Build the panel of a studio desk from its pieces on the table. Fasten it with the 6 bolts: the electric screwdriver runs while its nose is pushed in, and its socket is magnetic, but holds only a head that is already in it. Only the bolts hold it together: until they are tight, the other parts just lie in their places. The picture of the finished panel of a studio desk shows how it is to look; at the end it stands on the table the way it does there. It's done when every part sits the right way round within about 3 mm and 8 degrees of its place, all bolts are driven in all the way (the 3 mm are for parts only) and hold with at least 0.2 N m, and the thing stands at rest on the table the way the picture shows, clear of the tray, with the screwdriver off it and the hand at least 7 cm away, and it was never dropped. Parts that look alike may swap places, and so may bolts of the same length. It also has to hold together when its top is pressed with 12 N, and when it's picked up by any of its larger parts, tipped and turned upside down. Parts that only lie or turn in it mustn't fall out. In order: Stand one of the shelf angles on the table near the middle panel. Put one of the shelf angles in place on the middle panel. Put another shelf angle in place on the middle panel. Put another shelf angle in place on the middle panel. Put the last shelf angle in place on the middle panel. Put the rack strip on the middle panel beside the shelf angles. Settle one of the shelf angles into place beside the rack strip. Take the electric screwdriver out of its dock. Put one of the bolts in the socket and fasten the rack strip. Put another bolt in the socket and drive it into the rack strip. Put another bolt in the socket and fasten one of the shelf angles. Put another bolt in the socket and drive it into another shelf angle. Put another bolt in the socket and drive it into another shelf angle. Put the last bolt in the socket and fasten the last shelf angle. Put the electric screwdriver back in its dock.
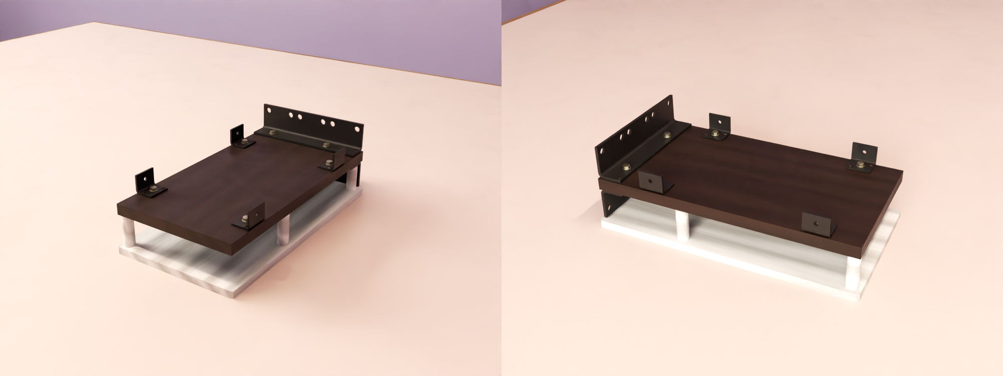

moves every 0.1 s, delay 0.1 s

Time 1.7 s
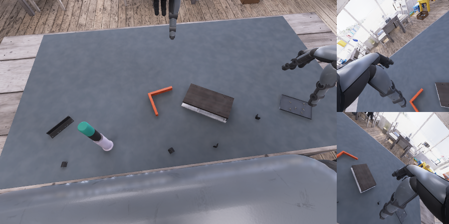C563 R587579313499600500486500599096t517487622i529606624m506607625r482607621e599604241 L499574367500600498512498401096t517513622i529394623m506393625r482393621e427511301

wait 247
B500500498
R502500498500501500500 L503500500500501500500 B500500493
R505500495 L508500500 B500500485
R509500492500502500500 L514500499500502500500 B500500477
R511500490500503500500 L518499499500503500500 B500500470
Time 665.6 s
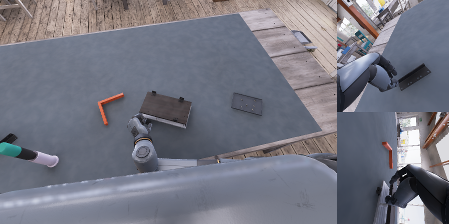C563 R474658318531568567418483555021t517520623i526572625m506544575r487541566e567616261 L309653286502600499581498442010t516467624i525440624m506440624r487460566e372550220

R505516509
R503514505
R502512502
R500509500
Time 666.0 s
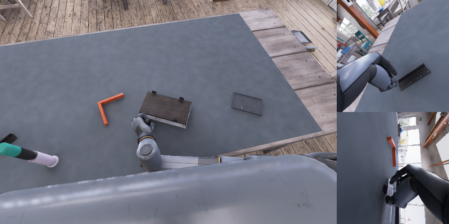C563 R476664321531568567418483555021t517520623i526572625m506544575r487541566e566616262 L308653286502600499581498442010t516467624i525440624m506440624r487460566e372550219

R500504500
hold
hold
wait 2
R500501500
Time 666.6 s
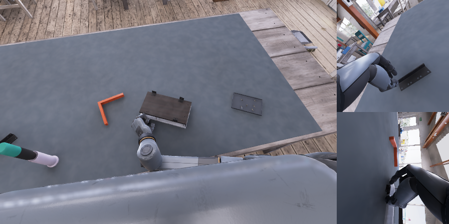C563 R475665321531568567418483555021t517520623i526572625m506544575r487541566e566616262 L308653286502600499581498442010t516467624i525440624m506440624r487460566e372550219

hold
R500502500
hold
R500500500
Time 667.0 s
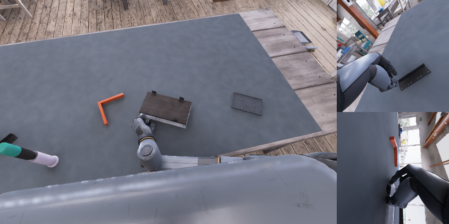C563 R475666321531568567418483555021t516520623i526572625m506544575r487541566e566616262 L308653286502600499581498442010t516467624i525440624m506440624r487460566e372550220

Rt501500501
hold
R501500500
hold
Rt501500500
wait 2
R500501501
R500502501t501499500
R500503501t502499500
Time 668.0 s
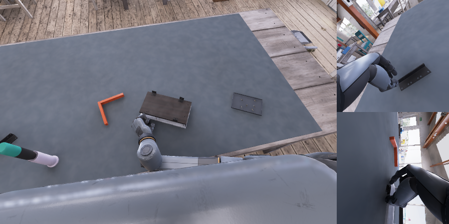C563 R475666321531568567418483555021t516521624i526572625m506544575r487541566e566616262 L308653286502600499581498442010t516467624i525440624m506440624r487460566e372550220

hold
R501500500
hold
R500500500t503499500
hold
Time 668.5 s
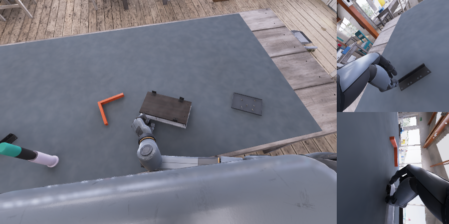C563 R475666321531568567418483555021t517521624i526572625m506544575r487541566e566616262 L308653286502600499581498442010t516467624i525440624m506440624r487460566e372550219

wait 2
Rt501503500i500496500
Rt501502500i500497499
Rt500507499i499493498m500500498r500500498
Rt501507499i500494499m500500497r500500497
R500500501m500500497r500500497
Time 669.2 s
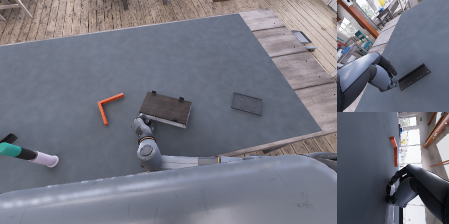C563 R475666321531568567418483555015t517524623i525567624m506544574r487541565e566616262 L308653286502600499581498442010t516467624i525440624m506440624r487460566e372550219

Rt500503500i500497500m500500497r500500497
R500500500t500503500i500497500m500500497r500500497
R500501500t499497501i500504501m500500504r500500504
hold
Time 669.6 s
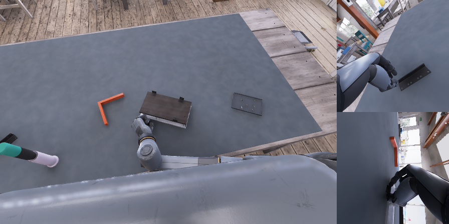C563 R475666321531568567418483555009t517528623i525563624m506544570r487541562e566616262 L308653286502600499581498442010t516467624i525440624m506440624r487460566e372550219

R500501500t500496501i501505501r500500504
Rt500502500i500497500
Rt501505500i500495500
R501501500i500494500
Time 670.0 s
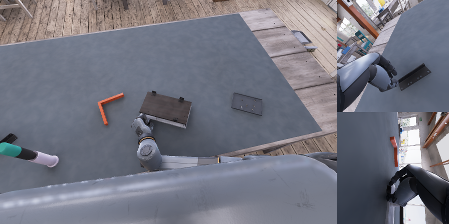C563 R475666321531568567418483555011t516527623i525566625m506544575r487541567e566616262 L309653286502600499581498442010t516467624i525440624m506440624r487460566e372550219

Rt501504500i500495500
Rt501501500i500497499
Rt501504499i500494498m500500498r500500498
Rt501506498i500493497m500500497r500500497
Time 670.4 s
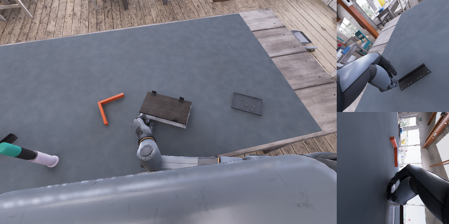C563 R475666321530568567418483555008t516530624i525563625m506544575r487541566e566616262 L309653286502600499581498442010t516467624i525440624m506440624r487460566e372550219

Rt501507498i499492498
Rm500500497r500500497
Rm500500497r500500497e494506468
R501501500499500500500m500500497
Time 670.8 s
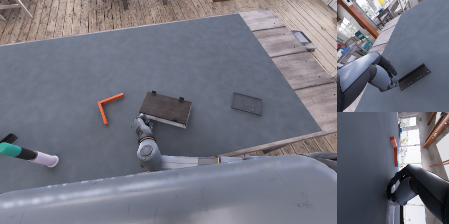C563 R475666321530568567418483555006t516530623i525562625m506544571r487541562e565617257 L308653286502600499581498442010t516467624i525440624m506440624r487460566e372550219

R500498496496502502500m500500497r500500497
R499494493491504505500m500500497
R497493491488505507500m500500497r500501498
R496494489487505508500m500500497
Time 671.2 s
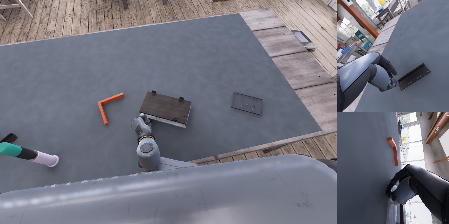C563 R475664318529577557422485561000t517536622i524555623m506544567r487541559e564618250 L308653286502600499581498442010t516467624i525440624m506440624r487460566e372550219

R496495488486506508500t500501500i500499500r500501499
R501501501502499498500r500501499
Rt500501500
Rt500501500i500499499
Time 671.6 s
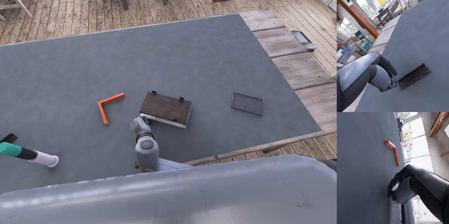C563 R475664317528579554423486562000t517537622i524555623m506544565r487542558e563618249 L309653286502600499581498442010t516467624i525440624m506440624r487460566e372550220

Rt500501500
R500500500t500501500i500499500
hold
Rt500498501i500502501m500500501r500499501
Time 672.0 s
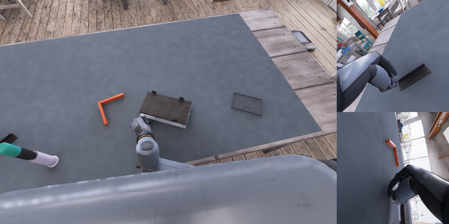C563 R474664317528579554423485562000t517538622i524554623m506544565r487542558e563618249 L309653286502600499581498442010t516467624i525440624m506440624r487460566e372550220

Rt500491502i501510502m500500505r500499504
Rt500484502i502517502m500499508r500498507
Rt500485501i502515501m500499508r500498507
Rm500500505r500499505
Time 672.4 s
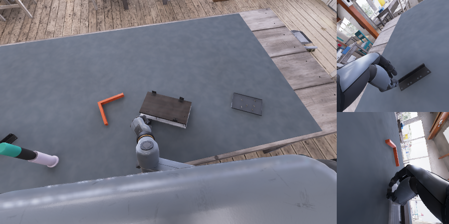C563 R474664317528579554423485562015t517525624i525568625m506543572r487540564e563618249 L308653286502600499581498442010t516467624i525440624m506440624r487460566e372550219

hold
Rm500501501
hold
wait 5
R500495499
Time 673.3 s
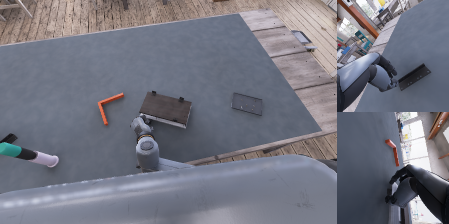C563 R474664317528579554423485562021t517520624i526572625m506544575r487540567e563618249 L309653286502600499581498442010t516467624i525440624m506440624r487460566e372550219

R499485498
R499477497
R500475497
R501480497
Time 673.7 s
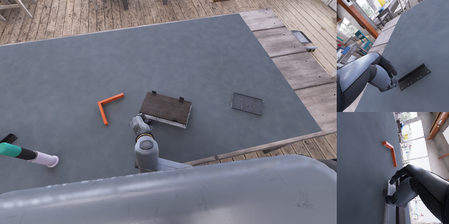C563 R474657316528579554423485562021t517520624i526572625m506544575r487540567e564618248 L309653286502600499581498442010t516467624i525440624m506440624r487460566e372550219

hold
R500498500
hold
hold
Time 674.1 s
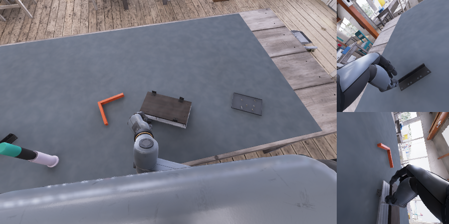C563 R474653316528579554423485562021t517520624i526572625m506544575r487540567e564618247 L308653286502600499581498442010t516467624i525440624m506440624r487460566e372550219

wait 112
Rt500501500
R502505502499496501500i500499500
R506512506497490502500
R508515509496488502500
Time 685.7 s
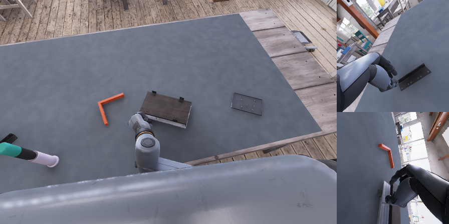C563 R475656317524581554419486556020t517521624i526571625m506544575r487540567e567618249 L309654286502600499581498442010t516467624i525440624m506440624r487460566e373550220

R507516509496489502500e521495515
R505514509497492502500
R503512508498496501500
R502511507
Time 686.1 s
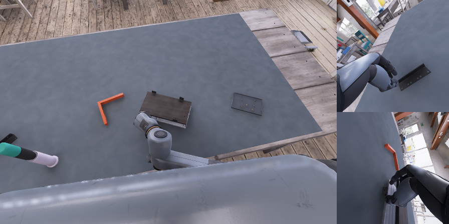C563 R477662320515583553413486547020t517521624i526571625m506544575r487540567e573616254 L308653286502600499581498442010t516467624i525440624m506440624r487460566e372550219

R502510507
R502506505
R501503502
hold
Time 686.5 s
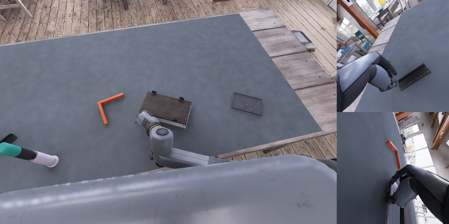C563 R478665323515584553413486547019t517521624i526571625m506544575r487540567e573616255 L308653286502600499581498442010t516467624i525440624m506440624r487460566e372550219

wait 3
R500502499
R499503499
hold
R500500500
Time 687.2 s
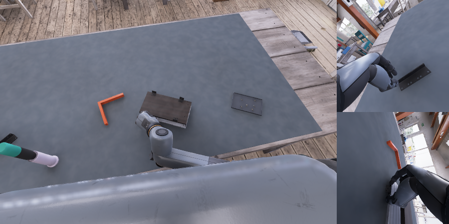C563 R477665322515583553413486547020t515521623i526571625m506544575r487540567e572616255 L308653286502600499581498442010t516467624i525440624m506440624r487460566e372550220

hold
hold
R501500500t502500500
hold
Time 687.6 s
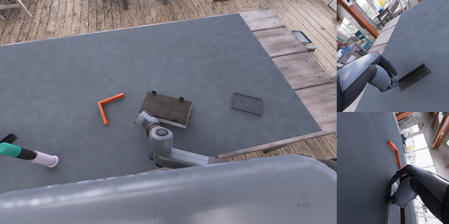C563 R478665322515584553413486547019t516522623i526571625m506544575r487540567e573616254 L309653286502600499581498442010t516467624i525440624m506440624r487460566e372550219

hold
Rt501502500i500498500
hold
Rt501506499i500495499m500500497r500500498
Rt501507499i500495499r500500497
Ri500495499m500500497r500500497
Rt500504500m500500497r500500497
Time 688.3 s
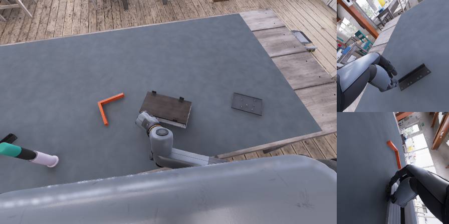C563 R478665322515584553413486547011t518527623i525565624m506544572r487540564e573616254 L309653286502600499581498442010t516467624i525440624m506440624r487460566e372550219

R500500500t500503500i500497500m500500497r500500497
Rt499496501i500504501m500500504r500500503
R500501500t499495501
Rt499495501i500505501
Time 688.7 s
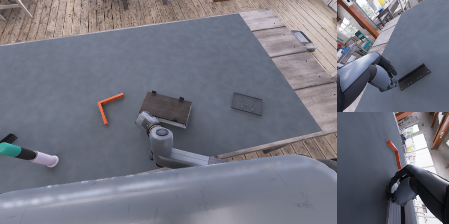C563 R478665322515584553413486547010t517528623i525566624m506544572r487540564e573616254 L308653286502600499581498442010t516467624i525440624m506440624r487460566e372550219

R500502500t500501501i500499501
Rt501504500i500496500
R501501500t501505500i500494500
Rt501506500i499494500
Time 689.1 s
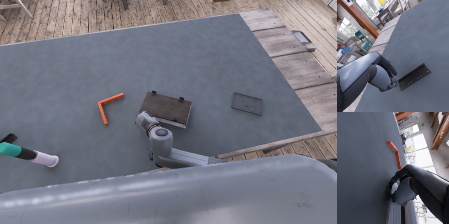C563 R477665322515584553413486547011t516528624i525565625m506544575r487540566e573616254 L308653286502600499581498442010t516467624i525440624m506440624r487460566e372550220

Rt501505500i500495500
Rt501503499i500497499
Rt502507498i500494497m500500497r500501498
R501500501r500500497
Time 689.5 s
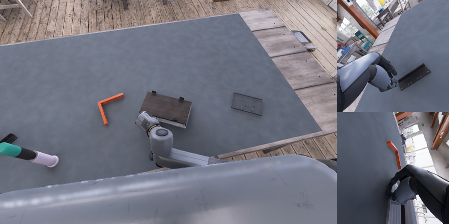C563 R478665322515584553413486547007t516530624i525563625m506544574r487540566e573616254 L309653286502600499581498442010t516467624i525440624m506440624r487460566e372550220

Rt502508498i500492498m500500497
R500500500m500500497r500500497
Rm500500497r500500497
Rm500500497
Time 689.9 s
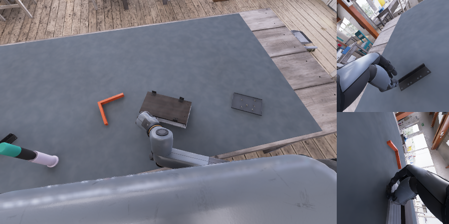C563 R478665322515584553413486547006t516531624i525563625m506544570r487540562e573616254 L308653286502600499581498442010t516467624i525440624m506440624r487460566e372550219

R500500500m500500497r500500497
Rm500500497r500501498e482506462
Rm500500497r500501498
R500498498r500501499
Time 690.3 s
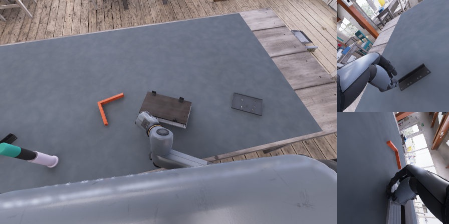C563 R478665322515584552413486547006t516531623i525563625m506544566r487541559e568618245 L308653286502600499581498442010t516467624i525440624m506440624r487460566e372550219

R499496498r500501499
R499495494497501501500
R498495490493503502500
R496496487490504504500
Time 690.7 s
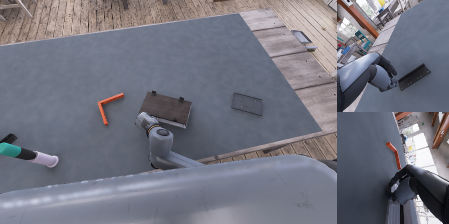C563 R477664319515586548414487549006t516531623i525563625m506544565r487542558e567618243 L308653286502600499581498442010t516467624i525440624m506440624r487460566e372550219

R495497486488506505500
R496498488486507506500
R497499489485507508500
R498500489485507508500
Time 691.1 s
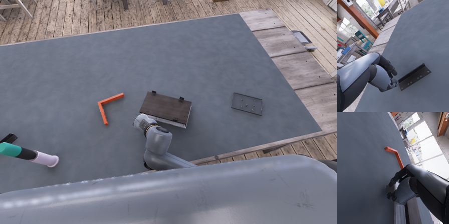C563 R475663313510595528420490560006t516531623i525563625m506544565r487542558e565618240 L309653286502600499581498442010t516467624i525440624m506440624r487460566e372550219

R498499489485507508500e499500499
R498499490484507508500e505500507
R499500491485507508500
R499500493486508509500
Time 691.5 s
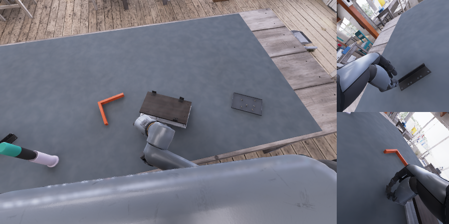C563 R474663308499600505428496569006t516531623i525563625m506544565r487542558e565618240 L309653286502600499581498442010t516467624i525440624m506440624r487460566e372550219

R499501493486508510500
R499501493486507511500e503499496
R501502494486507511500t501507499
R501502495486507511500
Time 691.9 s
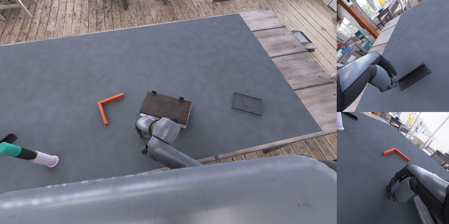C563 R473663305483597485437501578006t516531624i525563625m506544565r487542558e566618238 L309653286502600499581498442010t516467624i525440624m506440624r487460566e372550220

R500502495487507511500
R500502495487507511500
R501503495487507511500
R501504496488507511500
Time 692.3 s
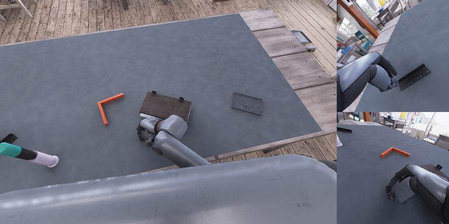C563 R472664303464588469445507583006t515531624i525562625m506544565r487542558e567617235 L309653286502600499581498442010t516467624i525440624m506440624r487460566e372550219

R501504498490507511500
R501503499493505507500t502507498
R501501499
hold
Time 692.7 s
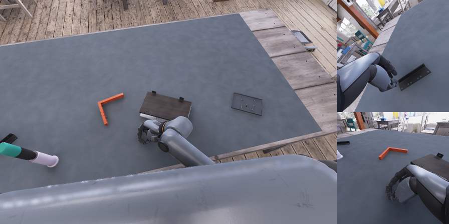C563 R472664302453580463450510586006t516531624i525562625m506544565r487542558e567617233 L308653286502600499581498442010t516467624i525440624m506440624r487460566e372550219

hold
hold
hold
hold
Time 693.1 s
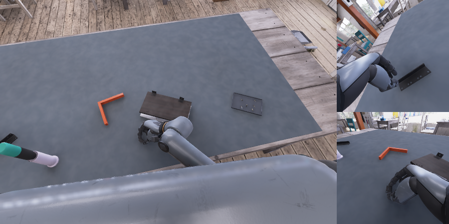C563 R472664302453580463450510586006t516531624i525562625m506544565r487542558e567617233 L308653286502600499581498442010t516467624i525440624m506440624r487460566e372550219

R500501500
hold
R501501500
R501501501
